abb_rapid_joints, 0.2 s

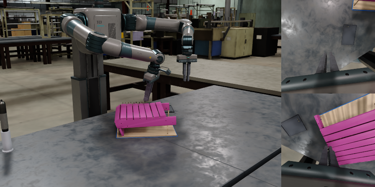R joints 78 15 -100 85 93 -84 -133, 547 -31 130, -27 -6 -96, 38 -92 -5, 6. L joints 82 65 -99 116 79 -76 24, 505 379 180, 0 0 -100, -48 -88 0, 12. Torso joints 804. Base. Camera 1766 -1172 582, -72 65 -24, 67 74 -1
T_ROB_R: MoveAbsJ [78.3,14.8,-100.3,84.8,93.4,-84.2,-132.8], vmax, fine, tool0;
T_ROB_R: g_MoveTo 5.9;
T_ROB_L: MoveAbsJ [82.0,65.5,-99.3,116.1,79.5,-76.4,23.5], vmax, fine, tool0;
T_ROB_L: g_MoveTo 12.1;
Set_torso [804.3];
Set_base [0.0,0.0,0.0];

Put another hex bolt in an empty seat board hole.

T_ROB_R: MoveAbsJ [78.1,14.9,-100.3,84.6,93.2,-84.1,-133.1], vmax, fine, tool0;
T_ROB_R: g_MoveTo 0.1;
Set_base [0.0,-0.1,0.0];
